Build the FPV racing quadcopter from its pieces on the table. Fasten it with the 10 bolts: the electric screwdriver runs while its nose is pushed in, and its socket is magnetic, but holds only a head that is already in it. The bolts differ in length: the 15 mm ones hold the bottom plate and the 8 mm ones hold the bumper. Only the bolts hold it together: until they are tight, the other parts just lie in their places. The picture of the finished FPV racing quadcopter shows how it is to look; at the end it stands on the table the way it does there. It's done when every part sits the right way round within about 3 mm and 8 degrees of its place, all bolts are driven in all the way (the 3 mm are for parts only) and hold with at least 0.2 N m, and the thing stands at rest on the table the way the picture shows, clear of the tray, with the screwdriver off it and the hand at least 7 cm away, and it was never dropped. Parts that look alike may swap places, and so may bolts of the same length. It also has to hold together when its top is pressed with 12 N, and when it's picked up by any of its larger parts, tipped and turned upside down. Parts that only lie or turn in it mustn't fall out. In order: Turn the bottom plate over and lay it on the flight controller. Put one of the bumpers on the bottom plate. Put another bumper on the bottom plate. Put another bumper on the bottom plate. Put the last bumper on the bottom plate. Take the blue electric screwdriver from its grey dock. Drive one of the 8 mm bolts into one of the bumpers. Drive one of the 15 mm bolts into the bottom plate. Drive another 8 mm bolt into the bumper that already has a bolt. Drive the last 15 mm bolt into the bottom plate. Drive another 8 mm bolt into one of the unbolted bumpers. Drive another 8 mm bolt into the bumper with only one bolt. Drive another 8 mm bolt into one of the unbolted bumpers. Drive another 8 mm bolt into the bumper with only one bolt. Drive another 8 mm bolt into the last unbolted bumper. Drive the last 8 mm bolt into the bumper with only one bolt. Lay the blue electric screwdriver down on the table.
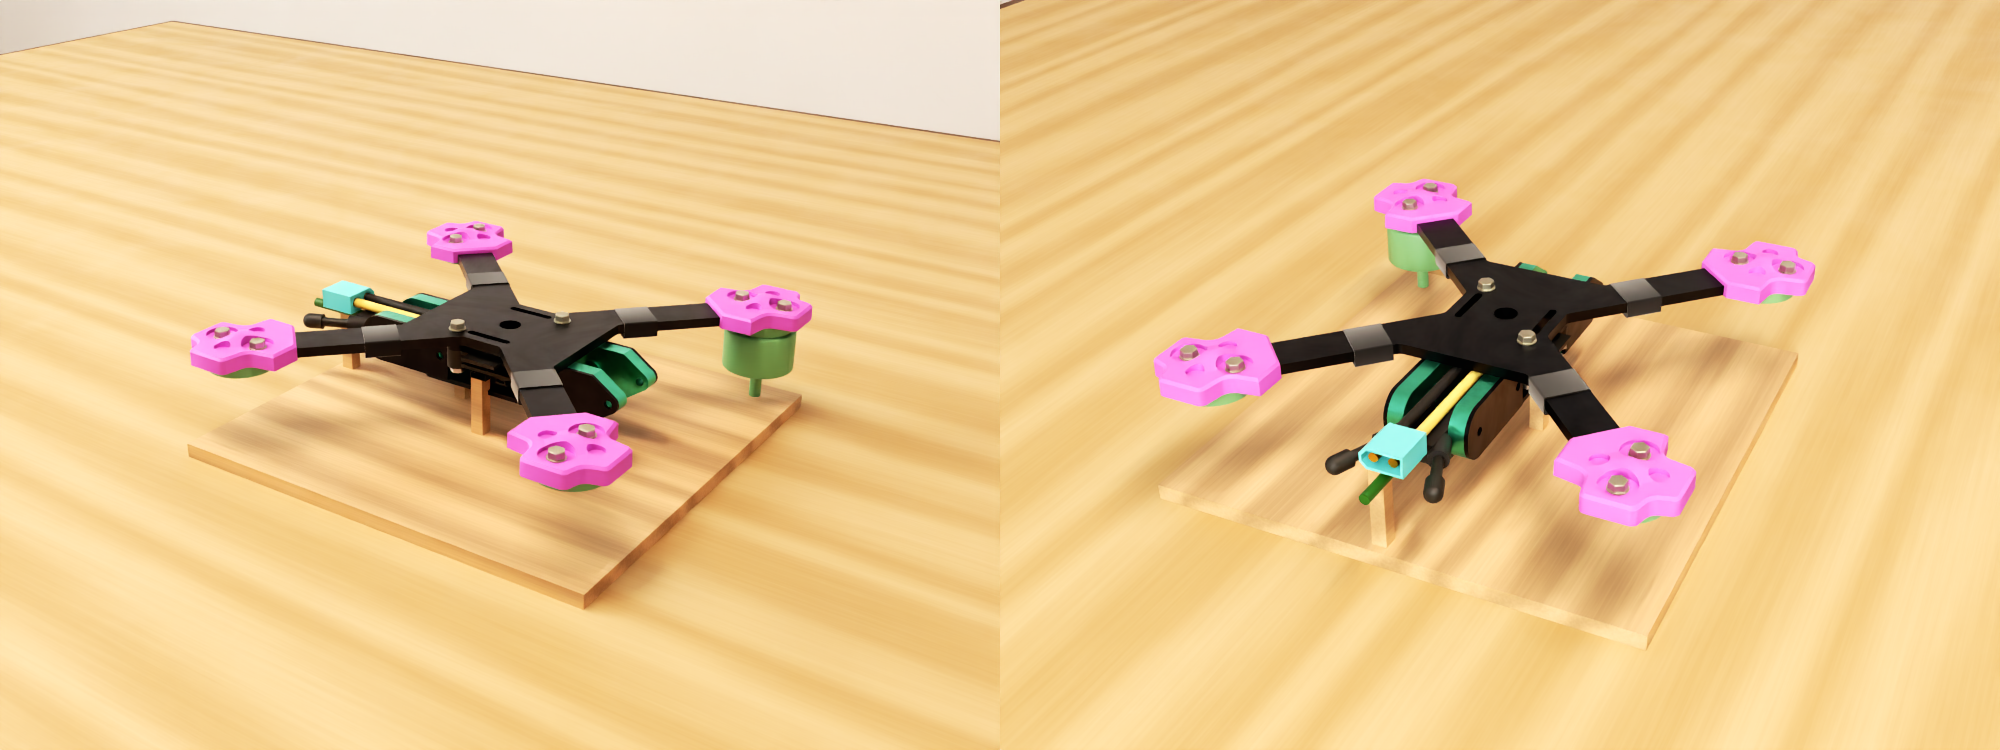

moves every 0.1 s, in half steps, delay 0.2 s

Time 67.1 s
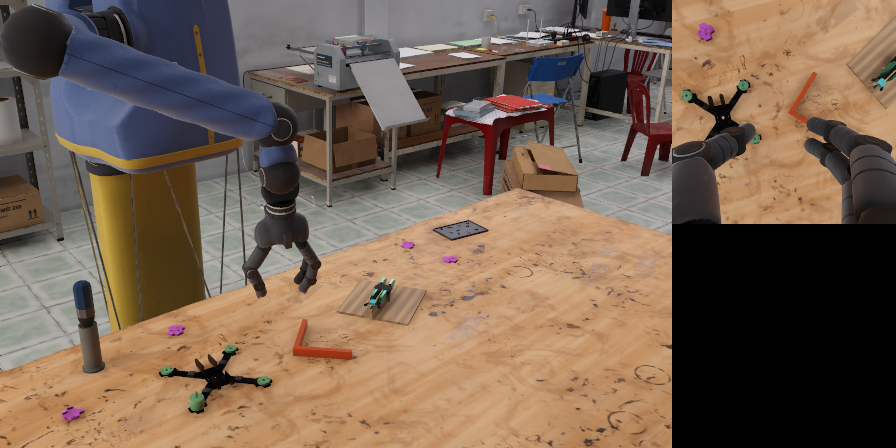C522 R466677590499598518595495532057t500457677i515537678m485537678e371543563

R433530426505512502500t500513497i500488498m500488498e432524488
R431528427503510501500t500516496i500486497m500486497
R435526425503510501500t500499501i500504501m500504501
R438528426504512500500e446522495
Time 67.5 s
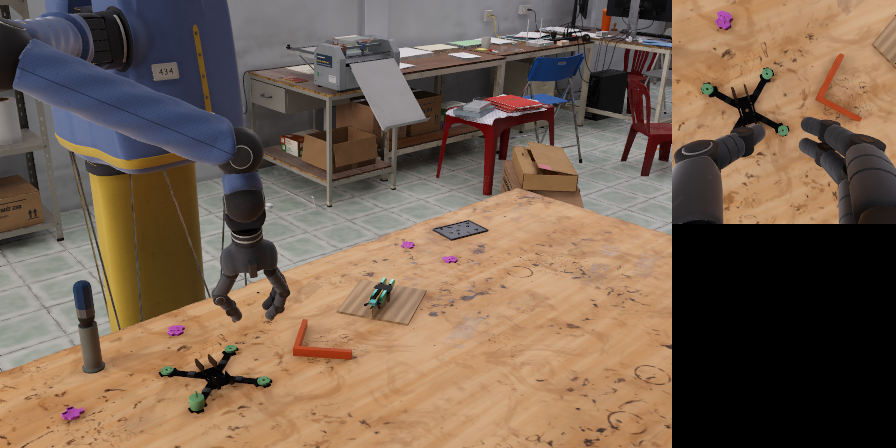C522 R453683576501598522597494525033t500471674i515526676m485526676e355548560

R438530428504512500500
R436528427504512500500
R433528426504512500500e454522498
R435530425504510498500i500501500m500501500
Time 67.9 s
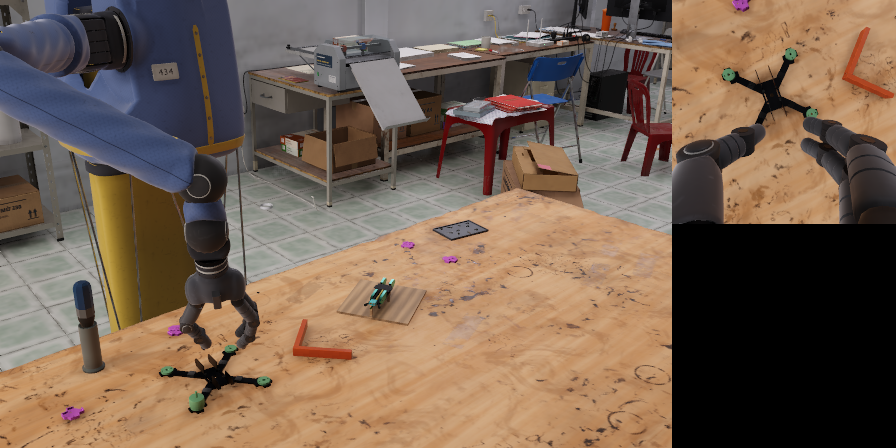C522 R440689560503597526598493516048t500464677i515534678m485534678e343552559

R451536448502508499500
R473546482500506500500
R494542505500504500500
R502534513
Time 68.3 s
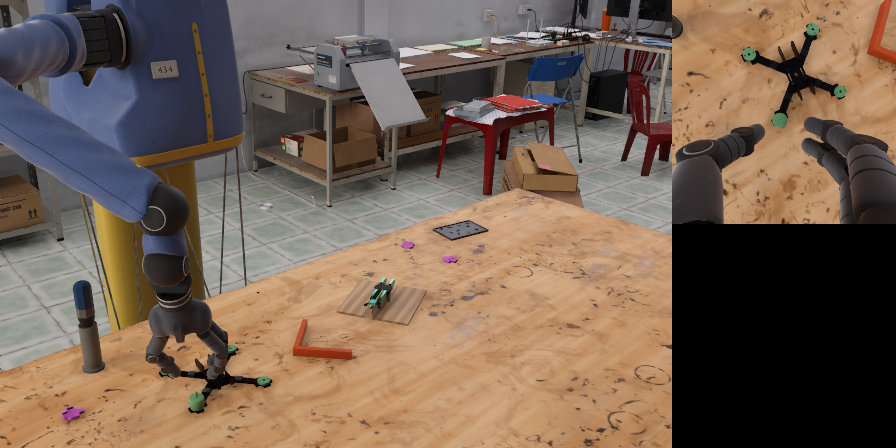C522 R429699549505596528599492509049t500463677i515535678m485535678e337557559

R502522513e513512498
hold
hold
hold
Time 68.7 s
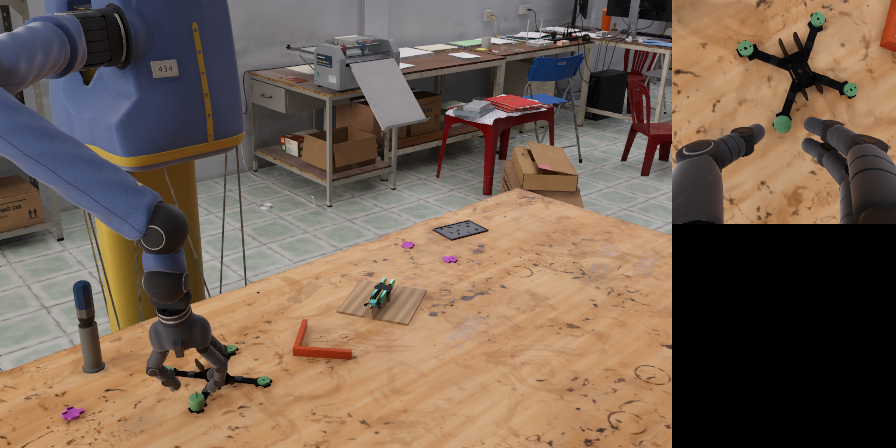C522 R430703550505596528599492509049t500463677i515535678m485535678e338559559

hold
hold
hold
hold
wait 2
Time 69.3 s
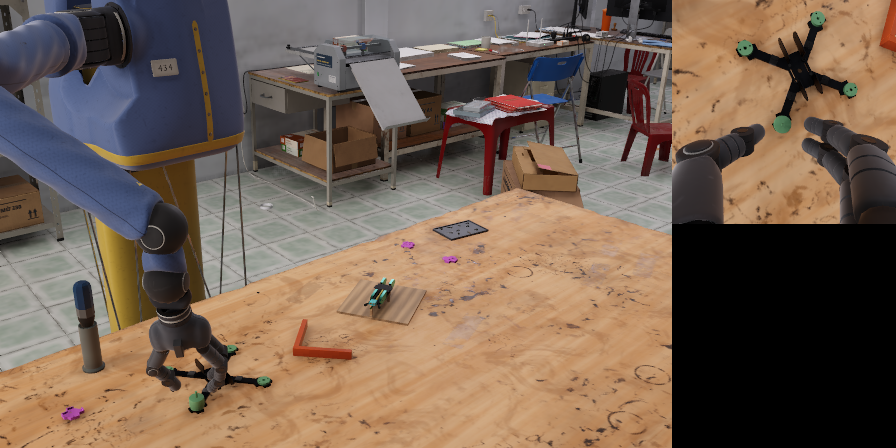C522 R430703550505596528599492509049t500463677i515535678m485535678e338559559

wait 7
R499504507t500502500i500499500m500499500
R499520512t500506499i500495499m500495499
R498536514498498501500t500511497i500491498m500491498
R500540513t500513497i500489498m500489498
R502534513t500497501i500502501m500502501
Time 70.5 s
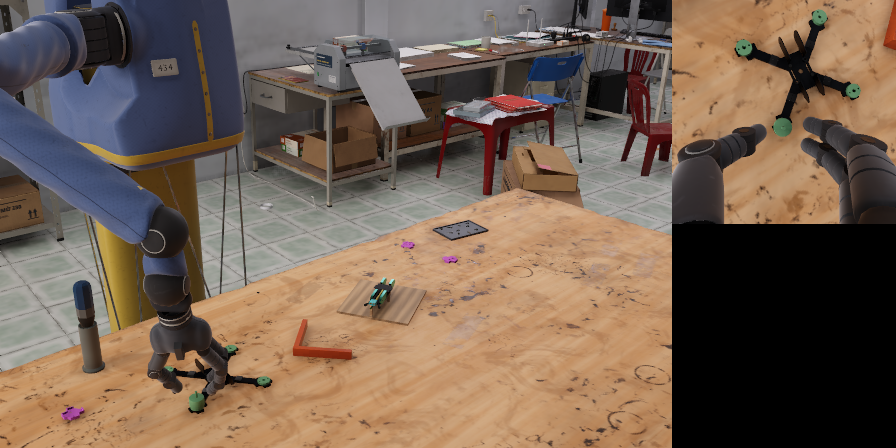C522 R429709552505596528599492510035t500472675i515529677m485529677e339562559

R502526513
R502518508t500492502
R501512506
R501508506
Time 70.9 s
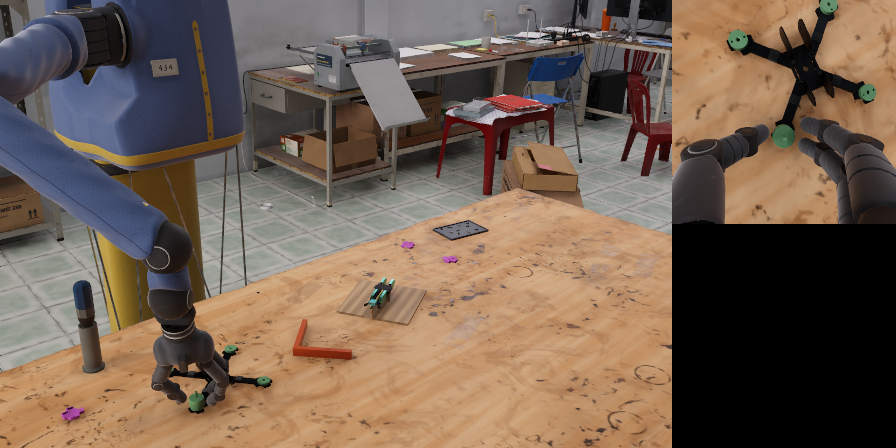C522 R430714554505596528599492510042t500467676i515532678m485532678e341566559

hold
hold
hold
hold
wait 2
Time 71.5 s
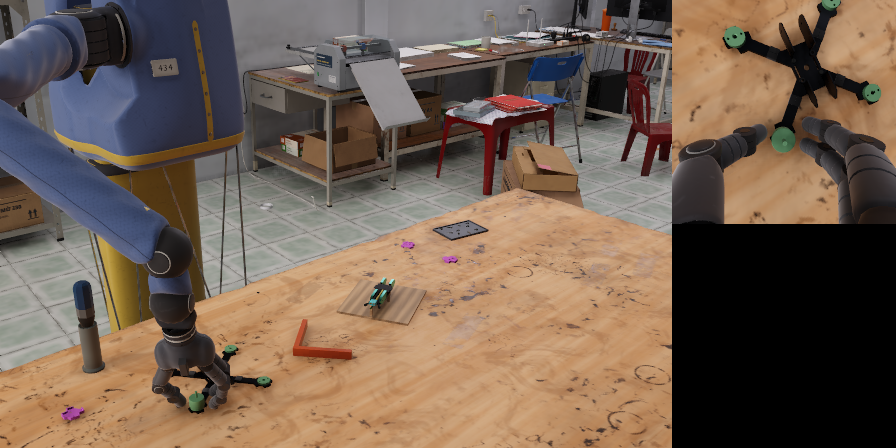C522 R430715554505596527599492510043t500467676i515532678m485532678e341567559

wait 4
Rt500505500i500495500m500495500
Rt500512500i500488500m500488500
R500496500t500505500i500496500m500496500
Rt500503499i500497499m500497499
Rt500503499i500497499m500497499
Rt500505499i500495499m500495499
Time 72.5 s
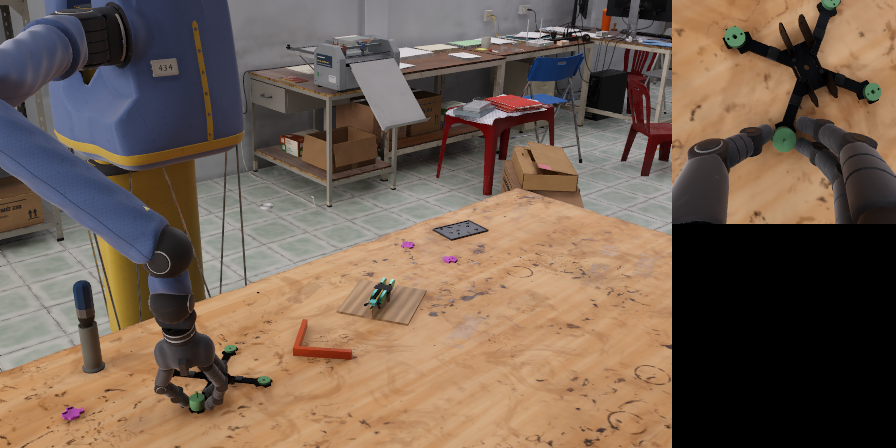C522 R430715554505596527599492510029t500474676i515525678m485525678e341567559

hold
hold
R500492504t500503499
R501484506i500499500m500497499e506492499
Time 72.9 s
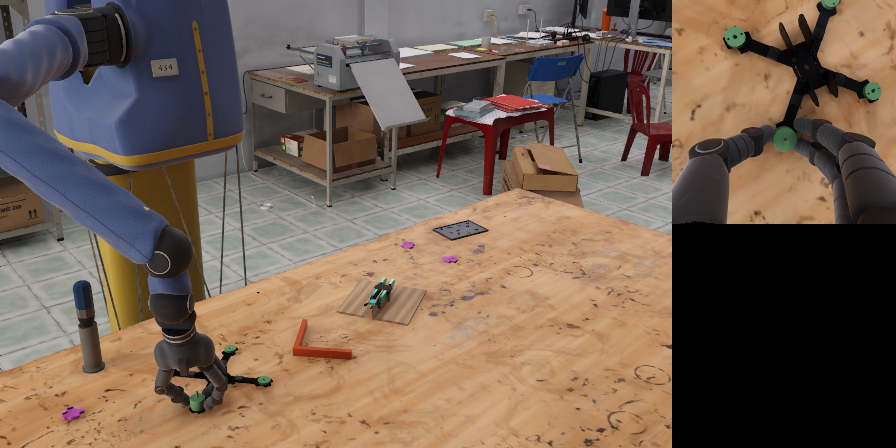C522 R430715554505596527599492510023t500476676i515521677m485523678e341567559

R501474506m500496499
R502464504498500501500
R498452501495500503500
R499438494492500502500
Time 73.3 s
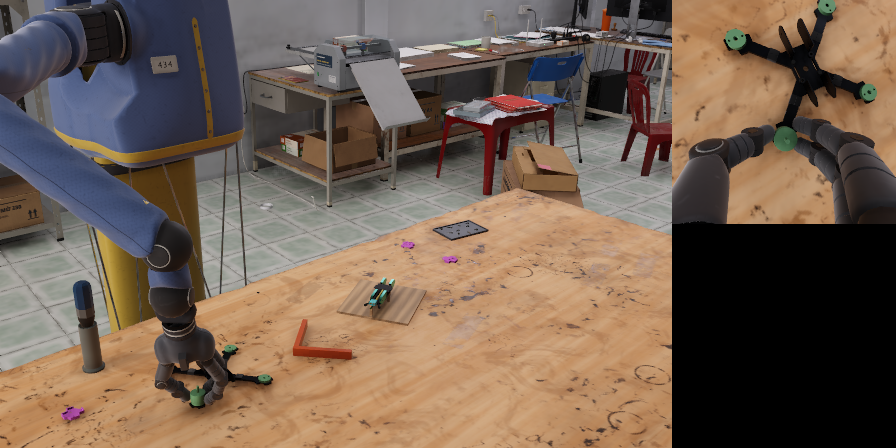C522 R430711554505596527599492510022t500477676i515520677m485523678e340564559

R495442471492500502500
R489454450494500501500
R488470433496500500500t500503499e498498501
R485482427e503514501
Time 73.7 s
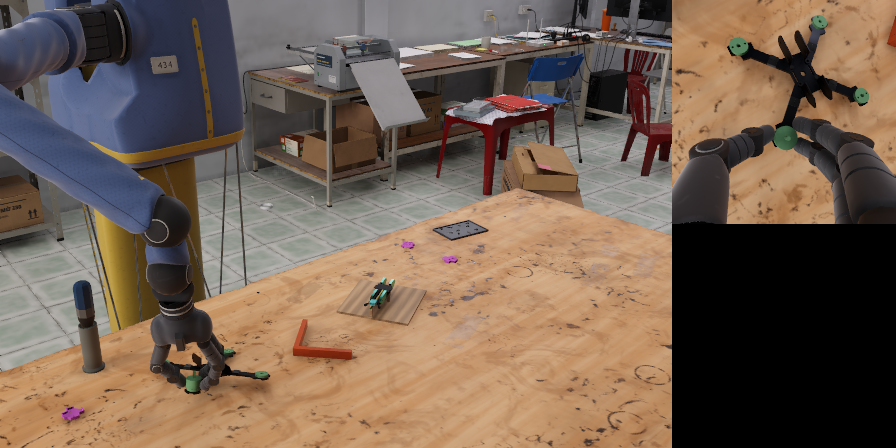C522 R428700546504598521599493510022t500477676i515520677m485523678e336558559

R485488423498500501500
R486490425496500502500
R486490425
R484486426
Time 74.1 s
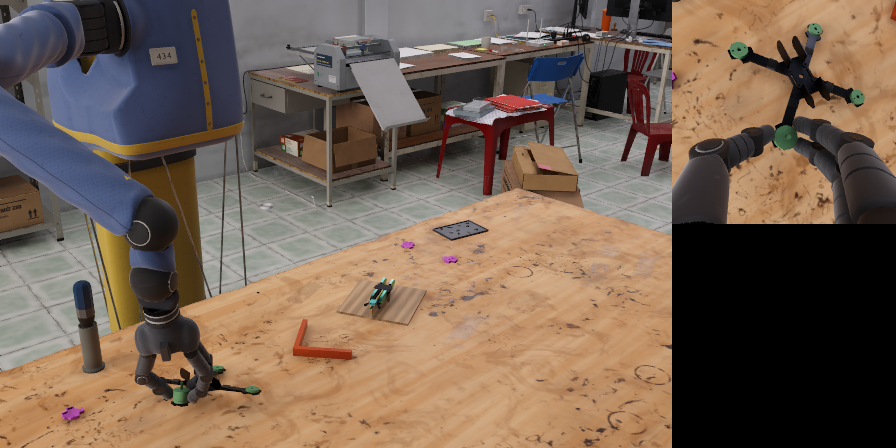C522 R425698530504598520599494510022t500477676i515520677m485523678e338559559

R483486424496500502500
R485484423
R487484422496500500500
R486482425e531520500
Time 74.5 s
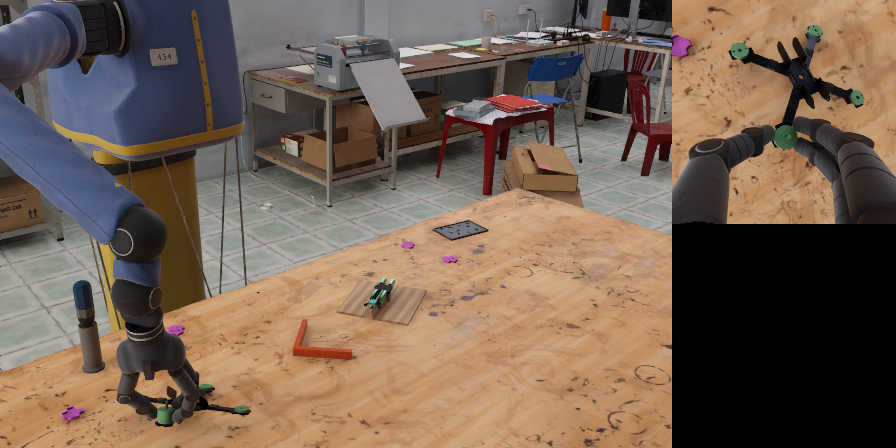C522 R422696513504598520599494510022t500477676i515520677m485523678e343559559

R487472442494500501500
R492458464490500503500
R501436497
R506434530
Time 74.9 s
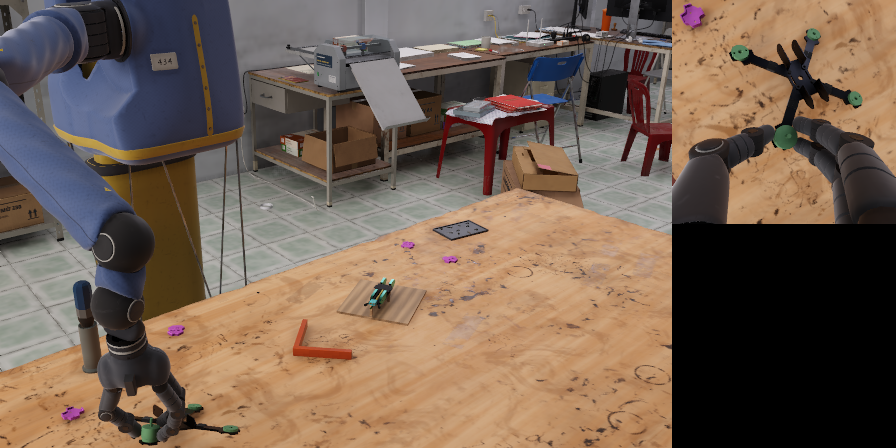C522 R420691502504599516599495510022t500477676i515520677m485523678e345558559

R512432548498500501500
R514434556
R513442560
R512450565e480476505
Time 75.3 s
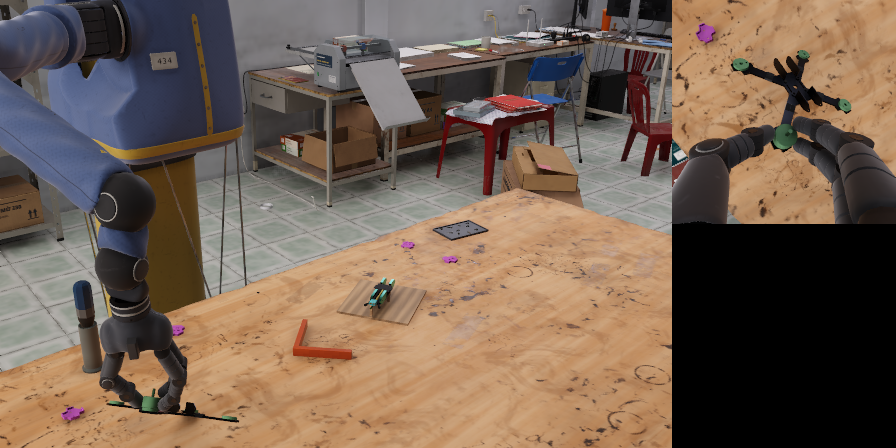C522 R422676511503599513599496510022t500477676i515520677m485523678e337551559

R512456567500500500500e486468507
R512458570496500502500
R514460575493500503500
R514468580488500503500
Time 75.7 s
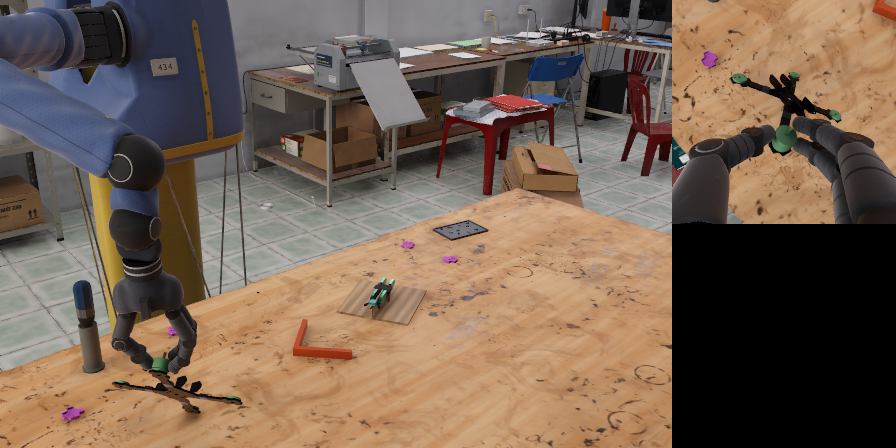C522 R424667525502599511599497510022t500477676i515520677m485523678e331544561

R515478582486500502500e490484503
R513484582486500502500
R516490583486500502500
R518498583485500505500
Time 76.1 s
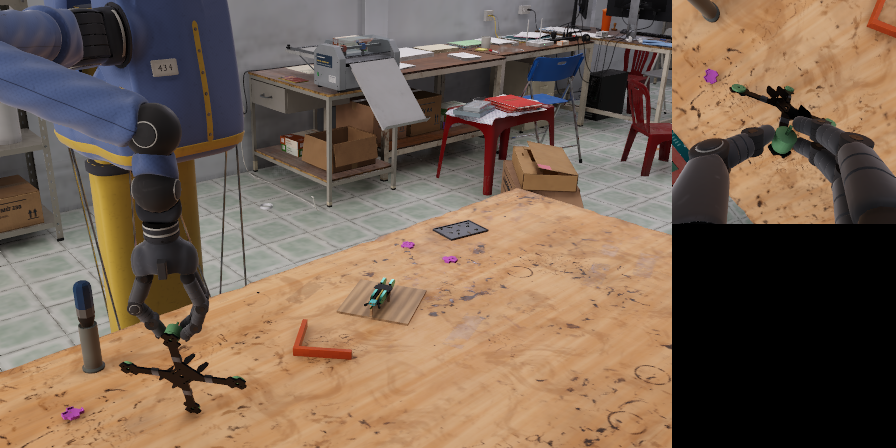C522 R427663541500600499599500511022t500477676i515520677m485523678e328539562

R518502583485500505500e530494497
R516506583486500502500
R513510582489500501500
R511514583t500502500
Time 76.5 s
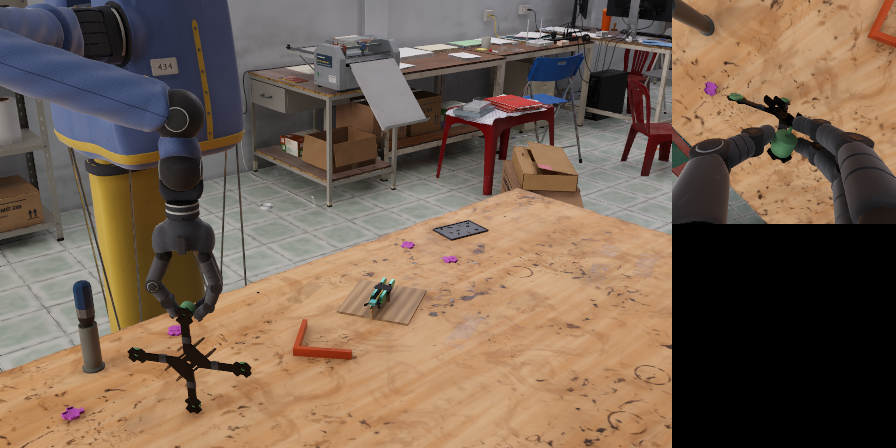C522 R431664558498599488599504510021t500478675i515520677m485523677e332538561

R511518579498500501500e535508499
R514524575t500502500i500499500
R517528576m500496500
R517530576t500502500i500499500
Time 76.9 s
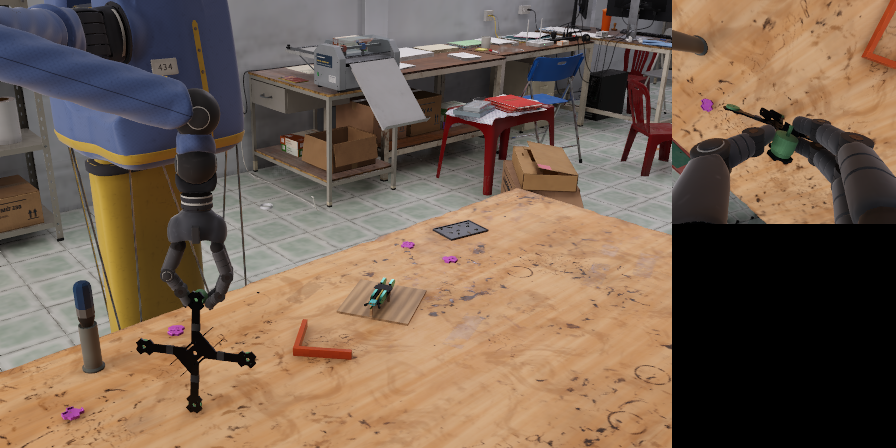C522 R433669573497599486599504510020t500478676i515520677m485521677e340539561

R513538574503498501500t500503499m500497499e540526496
R512544567504500500500i500498500m500497499
R513552563505500502500i500497499m500497499
R513556558508500503500e546540498
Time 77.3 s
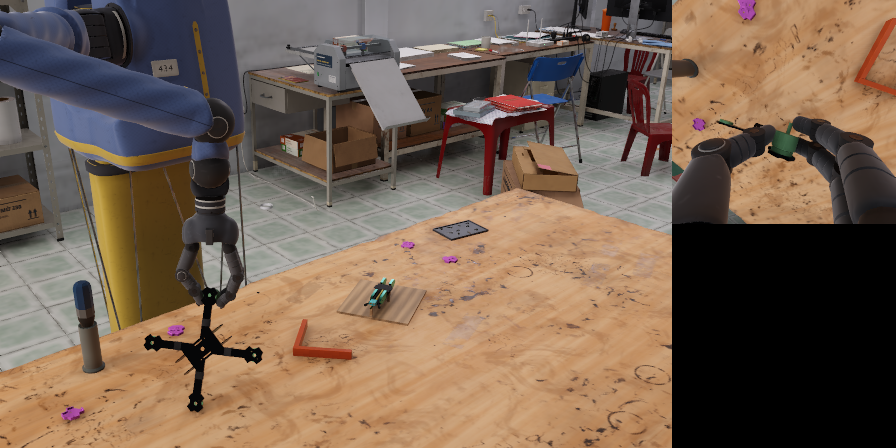C522 R436678588496599488599505510018t500479676i515520677m485520677e350544560

R513558554509500505500
R511560550509500505500t500502500i500499500
R508564545510500506500
R508564536508502507500t500502500
